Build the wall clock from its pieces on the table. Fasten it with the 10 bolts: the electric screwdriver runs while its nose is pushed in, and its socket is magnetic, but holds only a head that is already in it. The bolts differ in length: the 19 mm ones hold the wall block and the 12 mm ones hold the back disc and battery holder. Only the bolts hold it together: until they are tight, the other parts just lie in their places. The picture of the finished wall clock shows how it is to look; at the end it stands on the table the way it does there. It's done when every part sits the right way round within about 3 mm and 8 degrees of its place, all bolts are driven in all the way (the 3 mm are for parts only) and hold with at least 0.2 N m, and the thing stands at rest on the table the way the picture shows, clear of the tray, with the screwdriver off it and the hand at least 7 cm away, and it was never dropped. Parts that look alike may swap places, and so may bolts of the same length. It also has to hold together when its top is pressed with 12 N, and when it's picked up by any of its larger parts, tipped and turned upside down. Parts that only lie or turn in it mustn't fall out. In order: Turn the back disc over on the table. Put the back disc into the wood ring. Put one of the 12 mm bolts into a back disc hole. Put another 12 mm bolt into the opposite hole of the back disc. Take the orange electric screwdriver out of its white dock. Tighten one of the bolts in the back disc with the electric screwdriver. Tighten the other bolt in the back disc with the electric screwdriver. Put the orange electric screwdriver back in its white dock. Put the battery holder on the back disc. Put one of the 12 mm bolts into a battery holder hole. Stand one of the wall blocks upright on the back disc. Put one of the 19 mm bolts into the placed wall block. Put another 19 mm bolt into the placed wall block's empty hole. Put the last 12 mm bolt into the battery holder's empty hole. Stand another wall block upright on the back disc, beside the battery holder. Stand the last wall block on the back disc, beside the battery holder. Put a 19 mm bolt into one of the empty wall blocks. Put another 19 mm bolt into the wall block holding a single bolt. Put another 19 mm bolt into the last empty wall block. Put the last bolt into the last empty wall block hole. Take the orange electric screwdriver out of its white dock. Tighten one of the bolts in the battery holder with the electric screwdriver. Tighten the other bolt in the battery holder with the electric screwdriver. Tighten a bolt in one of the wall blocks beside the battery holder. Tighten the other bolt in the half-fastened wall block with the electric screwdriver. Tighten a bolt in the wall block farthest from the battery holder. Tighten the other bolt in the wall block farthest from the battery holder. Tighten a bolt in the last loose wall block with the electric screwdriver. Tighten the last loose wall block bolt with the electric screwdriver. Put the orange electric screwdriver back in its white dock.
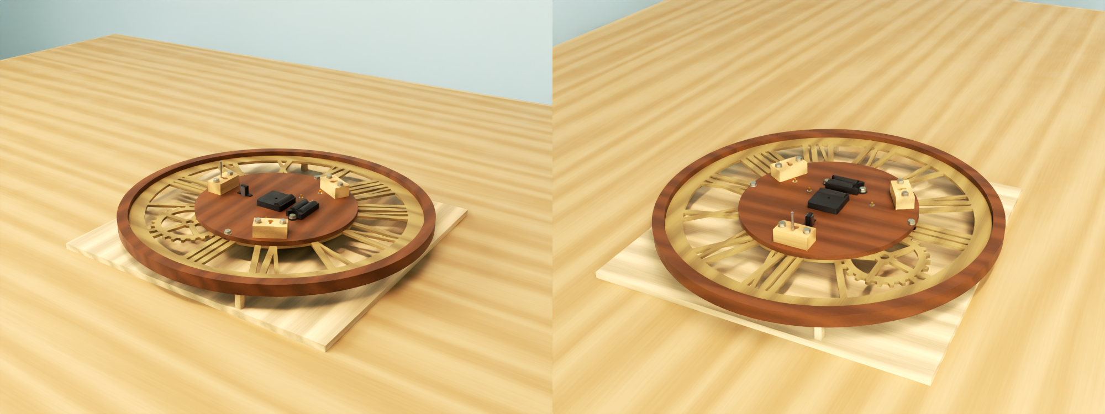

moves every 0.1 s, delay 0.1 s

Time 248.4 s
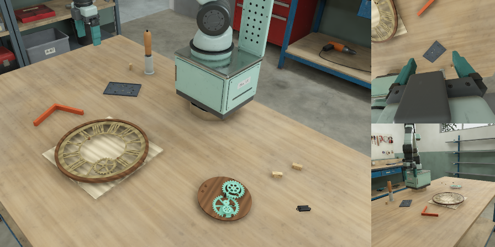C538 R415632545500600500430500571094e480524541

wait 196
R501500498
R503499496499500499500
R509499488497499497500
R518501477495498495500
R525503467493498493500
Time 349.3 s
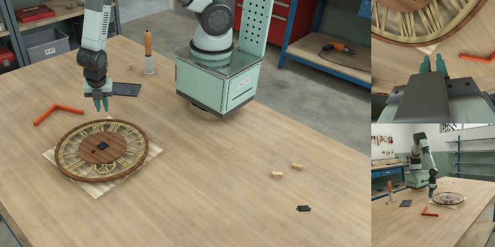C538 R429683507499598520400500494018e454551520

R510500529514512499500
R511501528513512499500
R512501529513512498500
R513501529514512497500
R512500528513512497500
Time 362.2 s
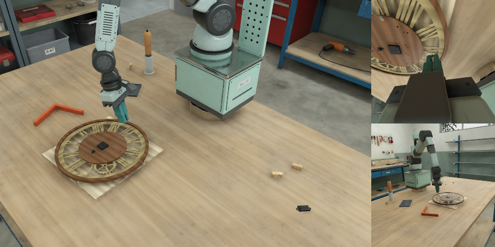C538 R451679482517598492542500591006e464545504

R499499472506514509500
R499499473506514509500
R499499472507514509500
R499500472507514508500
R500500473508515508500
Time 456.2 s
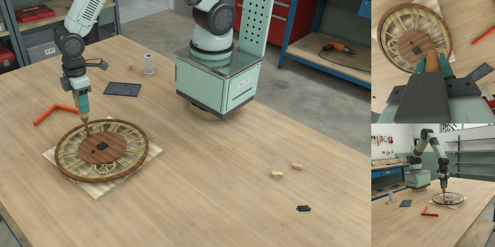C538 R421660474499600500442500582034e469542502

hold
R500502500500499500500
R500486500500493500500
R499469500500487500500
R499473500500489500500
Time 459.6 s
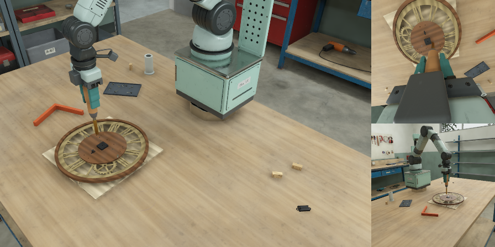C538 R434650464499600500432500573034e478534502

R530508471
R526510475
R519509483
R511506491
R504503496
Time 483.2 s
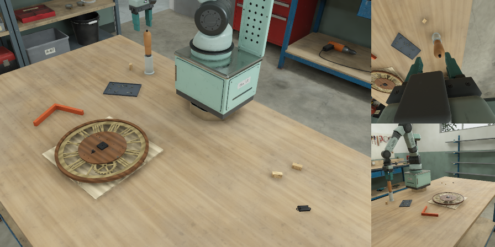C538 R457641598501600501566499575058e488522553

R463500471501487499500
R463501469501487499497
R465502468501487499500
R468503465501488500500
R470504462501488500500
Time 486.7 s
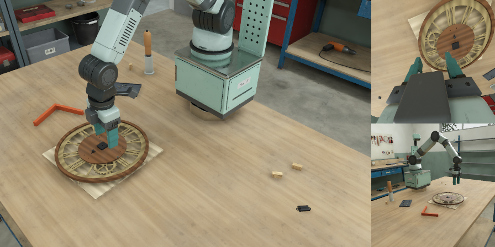C538 R449662436495600506433492574060e489545477

R537508467500491500500
R538507467499491500500
R537506469499491500500
R538507471499491499500
R539507474499491499500
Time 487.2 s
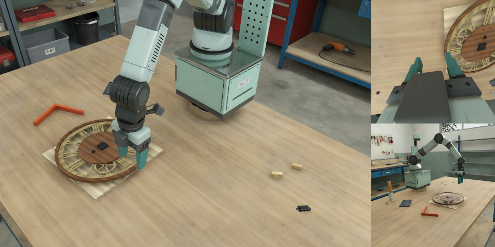C538 R469666418494600504421493561060e499549468

R544508475500491499500
R543508476500492500500
R542508478499492500500
R543509479499491499500
R544509480500491499500
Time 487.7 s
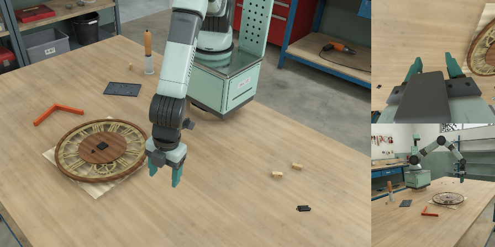C538 R493670406495600503412494548060e511554461

R545509483500492499500
R545508486499492500500
R547508487499492500500
R548509489500492499500
R547508491500492499500
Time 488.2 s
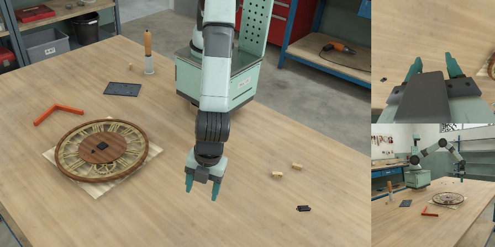C538 R519675398495600502406495533060e523559456

R547508494499492499500
R549509496499492499500
R550509497500492499500
R550509498500492499500
R548509498500492499500
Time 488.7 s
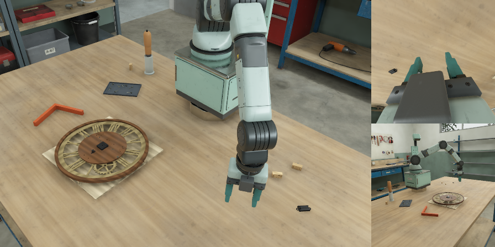C538 R545680396497600501402497518060e537563454

R548509501500492499500
R549510504499492499500
R547510506499493499500
R547510508500493499500
R546510511500493499500
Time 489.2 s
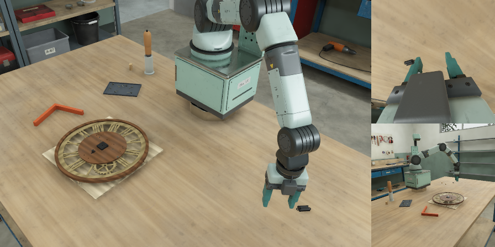C538 R571685399498600500400498504060e551569454

R545511513500493499500
R537511511500494499500
R529509508500495499500
R518507505500497499500
R509504502
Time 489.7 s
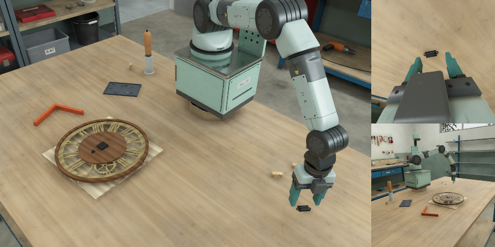C538 R592691405500600500400500493060e563575456

R503501501500499500500
R501500500
R500500500
hold
hold
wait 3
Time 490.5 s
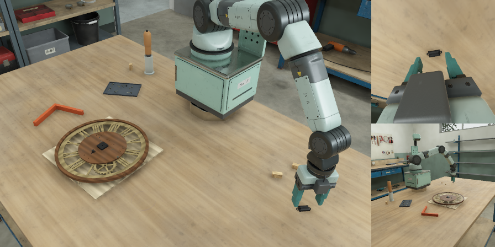C538 R593691405500600500400500492060e564576456

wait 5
R500500500500500500482
R500501500
R500503499
R499507498500501500500
R497511497
R497511497
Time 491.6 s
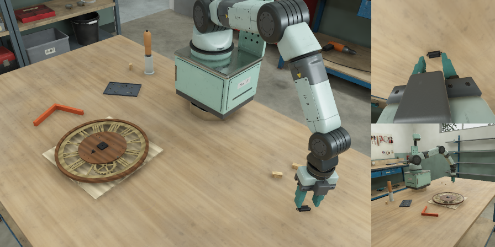C538 R593692405500600500400500492042e564577456

R498510498
R499507499
R500504499
hold
hold
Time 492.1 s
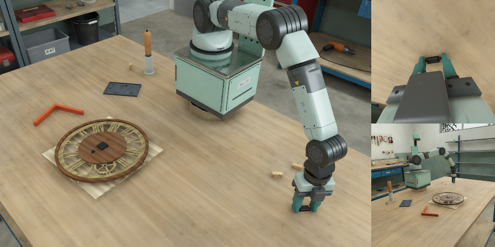C538 R592697404500600500400500492042e564581455

R500501500500500500460
R500501500500500500460
R500501500500500500460
R500501500500500500468
hold
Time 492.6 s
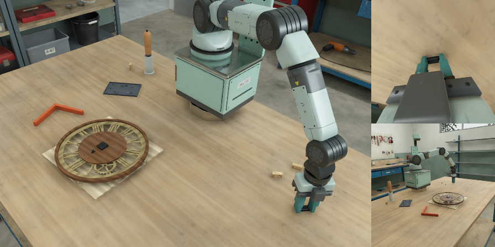C538 R592697404500600500400500492032e564581455

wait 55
R500500500
R500498500
R499494501
R496489502500499500500
R488485505500495500500
R479483509500490500500
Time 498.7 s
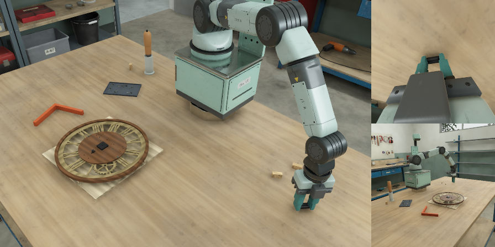C538 R590694404500600500400500491031e563578455

R470484513500486500500
R464488516501483500500
R460491517501482500500
R460493518500482500500
R461493518500482500500
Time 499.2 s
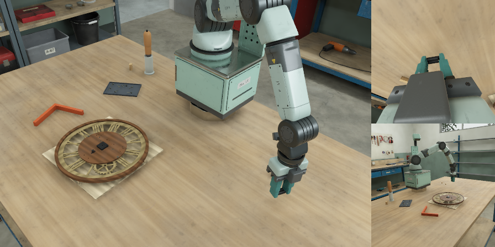C538 R572687412500600500407500463031e551565456

R459493519500482500500
R459495519501482500500
R458496519501482500500
R459496518500482500500
R461496518500481500500
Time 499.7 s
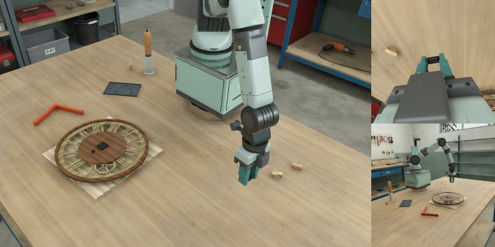C538 R549684422500600500426500433031e534555458

R461496519501482500500
R459496519500482500500
R460496519500482500500
R459495520500481500500
R459496519500482500500
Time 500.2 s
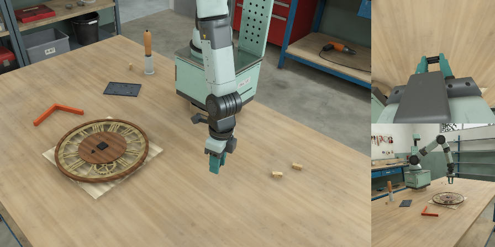C538 R527682431500600500454500411031e516550463

R461498516500483501500
R460498517500482501500
R459498518501481500500
R460497518500482500500
R462497518500482500500
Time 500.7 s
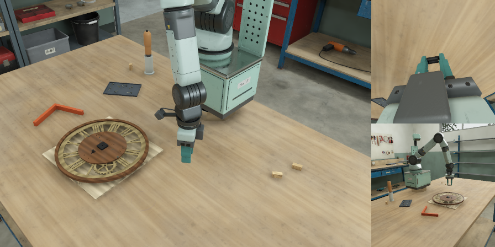C538 R505680441500600500487500401031e497547471

R460498518500482500500
R459499519500482500500
R458499519500482500500
R459498518500482500500
R459499517500482500500
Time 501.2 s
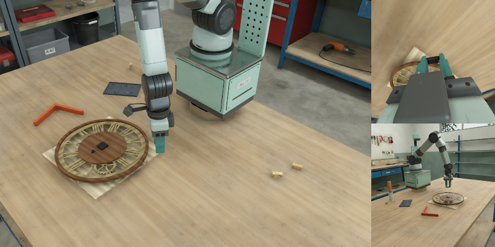C538 R482679450500600500521500402031e479547483

R459500517500481500500
R460501518500482500500
R460502518500482501500
R459503518500482501500
R460503518500482500500
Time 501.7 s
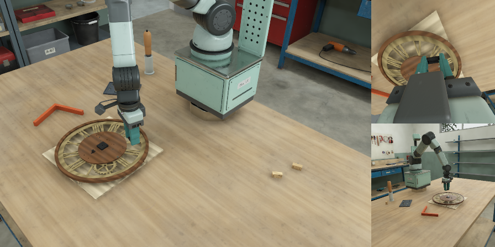C538 R460680459500600500553500415031e462551500

R463506517500483500500
R466510515500484500500
R474513511500488500500
R483515508500493500500
R492511503500497501500
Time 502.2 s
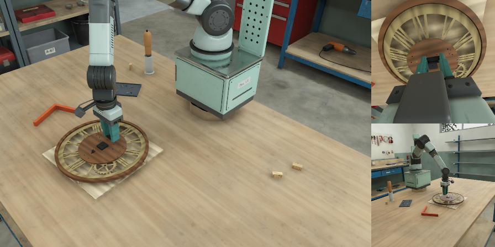C538 R442685467501600500574500433031e451559513

R497506501
R500502499
R501501500
hold
hold
